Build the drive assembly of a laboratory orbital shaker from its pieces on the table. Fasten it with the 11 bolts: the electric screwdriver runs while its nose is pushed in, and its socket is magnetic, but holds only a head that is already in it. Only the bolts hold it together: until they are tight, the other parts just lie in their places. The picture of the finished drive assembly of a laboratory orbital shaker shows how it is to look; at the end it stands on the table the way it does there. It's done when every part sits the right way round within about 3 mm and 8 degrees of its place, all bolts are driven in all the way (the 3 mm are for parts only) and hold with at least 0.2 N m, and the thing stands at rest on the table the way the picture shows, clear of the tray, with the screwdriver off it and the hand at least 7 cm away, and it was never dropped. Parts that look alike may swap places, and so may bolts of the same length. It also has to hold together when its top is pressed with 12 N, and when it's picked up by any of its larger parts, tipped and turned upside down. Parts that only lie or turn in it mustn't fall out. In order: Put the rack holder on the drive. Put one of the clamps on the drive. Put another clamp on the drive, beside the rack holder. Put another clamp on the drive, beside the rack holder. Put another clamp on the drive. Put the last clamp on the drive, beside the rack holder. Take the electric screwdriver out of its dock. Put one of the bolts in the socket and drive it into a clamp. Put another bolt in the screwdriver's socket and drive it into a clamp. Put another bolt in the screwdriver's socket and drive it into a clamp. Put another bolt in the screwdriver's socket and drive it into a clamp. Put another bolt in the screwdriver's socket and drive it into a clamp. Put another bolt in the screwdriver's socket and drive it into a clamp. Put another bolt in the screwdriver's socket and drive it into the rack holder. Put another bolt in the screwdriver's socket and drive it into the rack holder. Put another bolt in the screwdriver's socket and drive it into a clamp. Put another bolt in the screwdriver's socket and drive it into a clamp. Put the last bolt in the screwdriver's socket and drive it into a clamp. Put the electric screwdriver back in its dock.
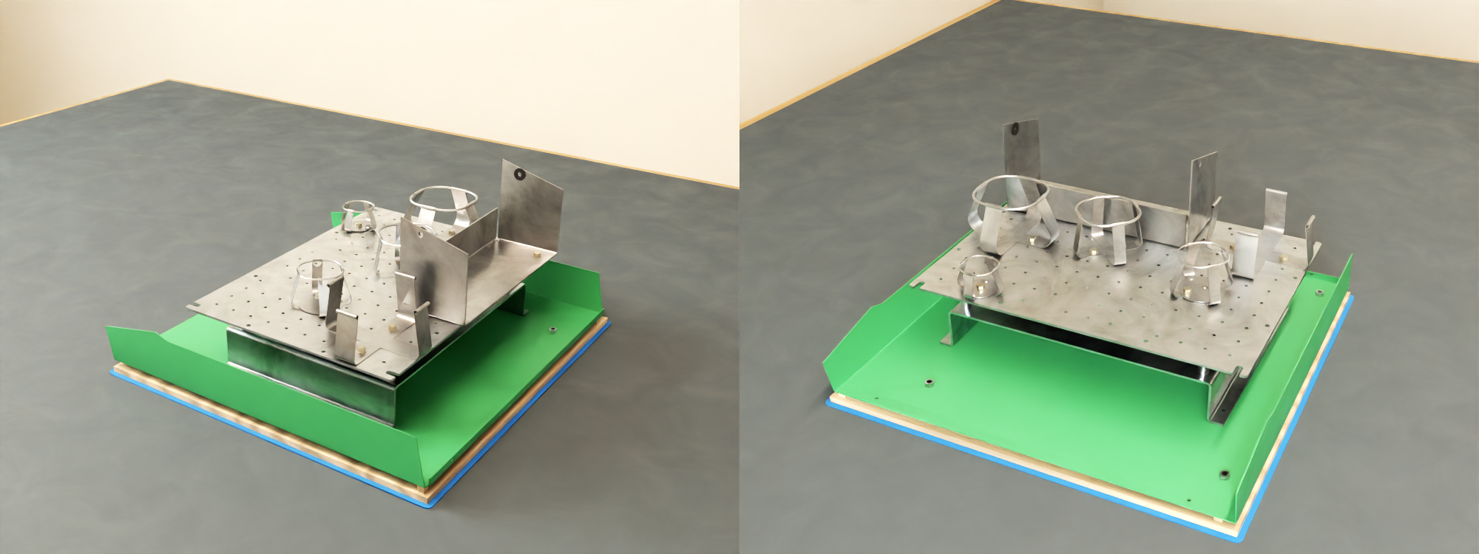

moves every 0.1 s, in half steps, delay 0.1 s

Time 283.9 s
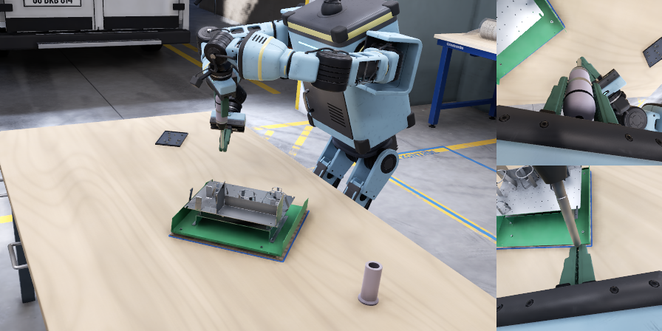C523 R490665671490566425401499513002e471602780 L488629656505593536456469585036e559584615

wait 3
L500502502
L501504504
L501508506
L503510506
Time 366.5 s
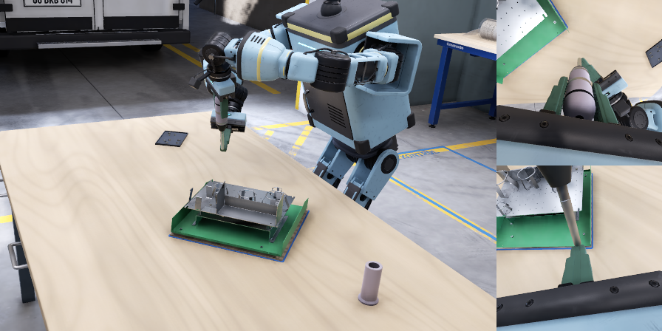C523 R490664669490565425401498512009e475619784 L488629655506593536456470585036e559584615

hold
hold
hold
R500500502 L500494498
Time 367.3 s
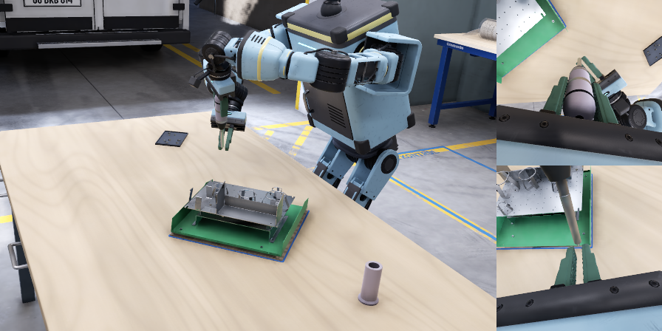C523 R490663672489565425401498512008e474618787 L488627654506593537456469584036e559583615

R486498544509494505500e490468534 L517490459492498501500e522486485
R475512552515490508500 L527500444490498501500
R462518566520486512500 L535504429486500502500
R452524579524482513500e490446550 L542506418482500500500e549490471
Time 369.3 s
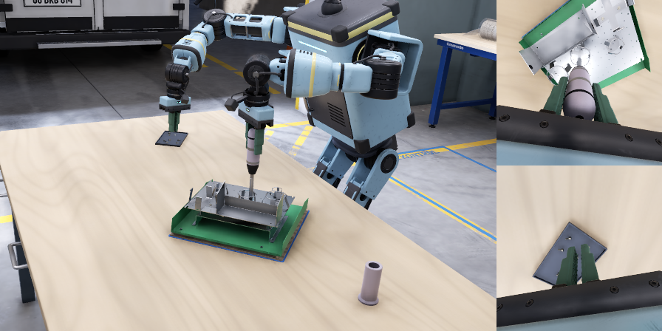C523 R438683759495600497430495429008e474592820 L512638603502600501454500589036e588583601

R480524531510492501500 L500498500
R488528518506496501500
R493526507
R498520500
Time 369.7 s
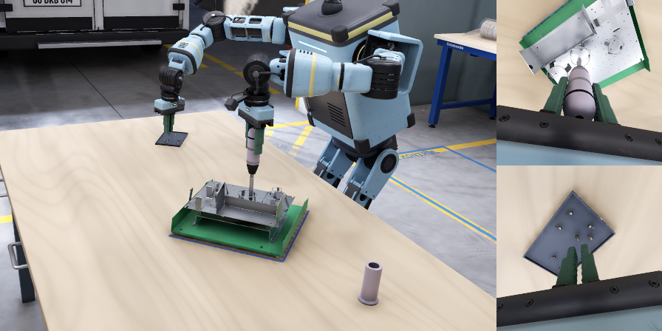C523 R434688765495600504434500425008e474595818 L512638603502600501454500589036e588583601

hold
L500498500498500500500
hold
hold
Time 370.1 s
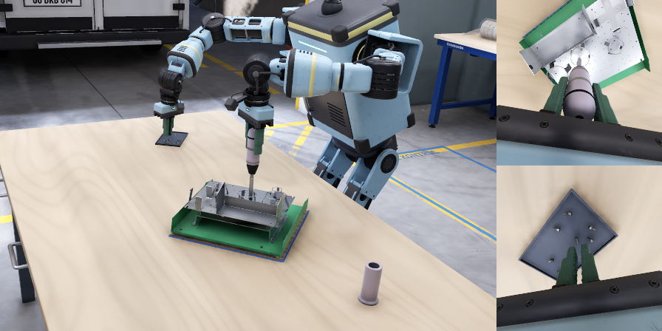C523 R434690765495600504434500425008e474595818 L512638603502600500454501589036e588583601

hold
hold
hold
hold
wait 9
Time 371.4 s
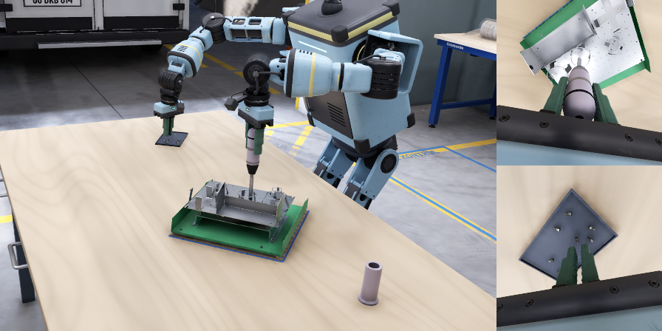C523 R434690765495600504434500425008e474595818 L512638603502600500454501589036e588583601

hold
hold
hold
hold
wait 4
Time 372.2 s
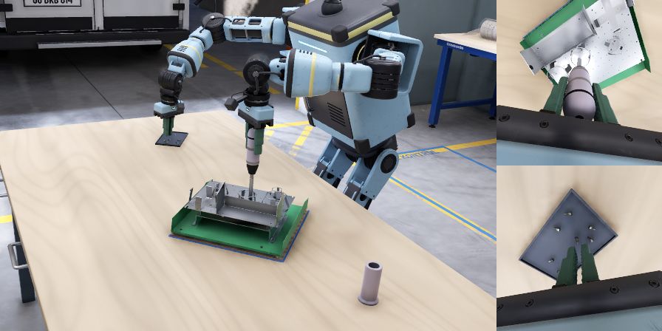C523 R434690765495600504434500425008e474595818 L512638603502600500454501589036e588583601

R500504500 L500500502
R500510502 L500502502
R500516502 L500504502
R500516502 L500502502
R500514500 L502502502
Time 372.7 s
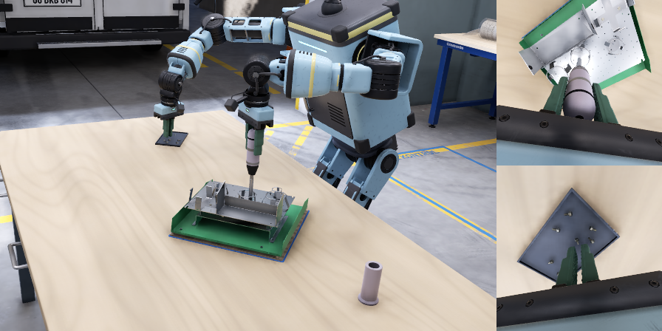C523 R434692766495600504434500425008e473597817 L512639603502600500454501589036e588583601

R498510500 L502502500
R500508500500498500503 L500504498
R500504500500498500503 L500504500
R500500500500500500497
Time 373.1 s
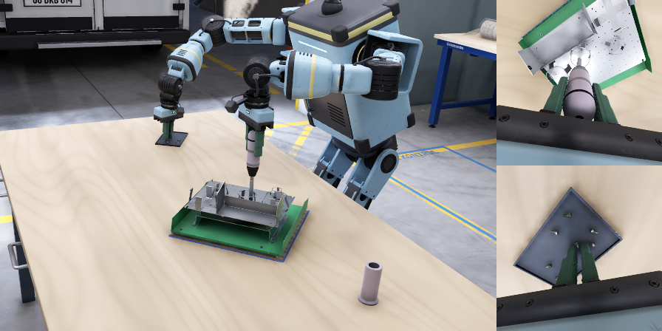C523 R434694766495600504434500425011e473598817 L512640603502600500454500589036e588584600

L500500500
R502500498
R504500497
R506502497
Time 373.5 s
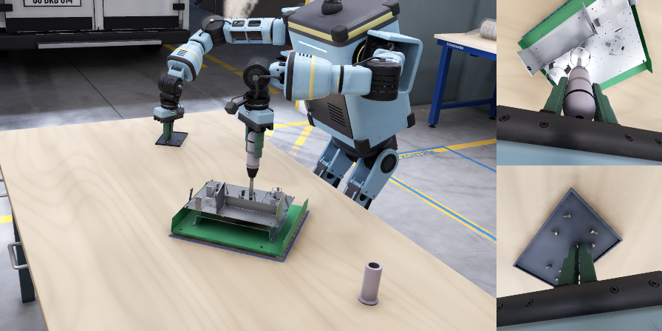C523 R434694765495600504434500425005e473598817 L512640603502600500454501589036e588584600

R504502499
R502502500
hold
R502500500500500500495
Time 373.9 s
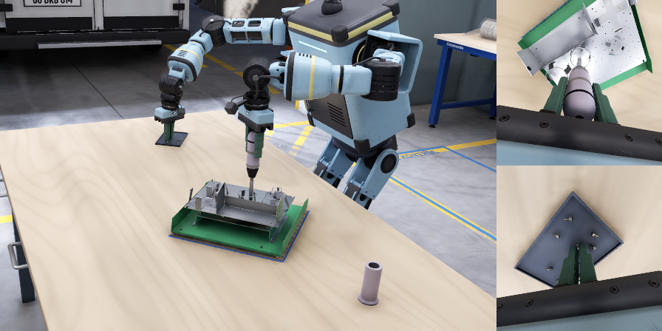C523 R435695765495600504434500425005e473598817 L512640603502600500454501589036e588584600

hold
R500500500
hold
hold
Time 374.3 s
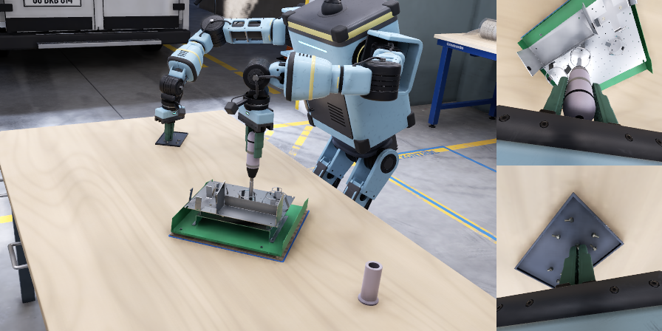C523 R435695765495600504434500425002e473598817 L512640603502600500454501589036e588584600

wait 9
L502498500
L502500500
L500502500
hold
L500500502
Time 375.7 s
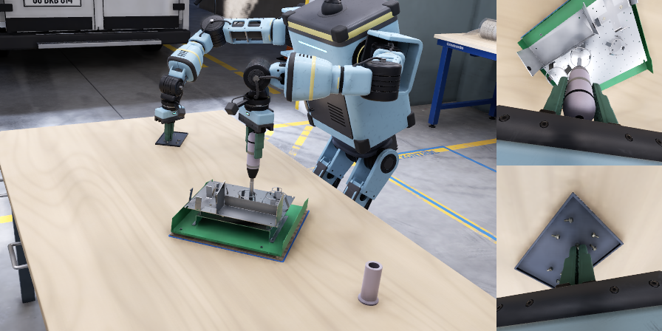C523 R435695765495600504434500425002e473598817 L512641603502600500454501589036e589584600

hold
hold
hold
hold
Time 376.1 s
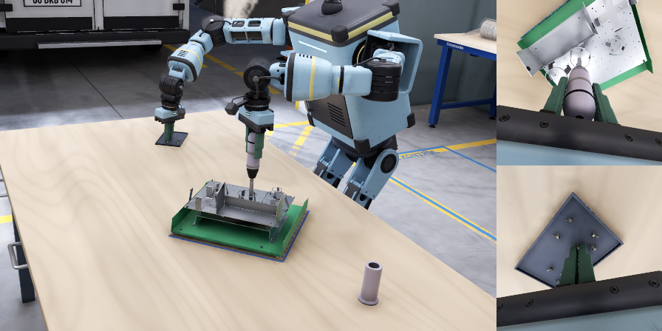C523 R435695765495600504434500425002e473598817 L512641603501600500454500589036e589584600

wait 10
L500500500
R500494500 L500502500
R502486498 L500504500
R505480491498502500500 L502510500
R510478483494506501500 L502514500
R520480465490510499500e498486502 L502514498
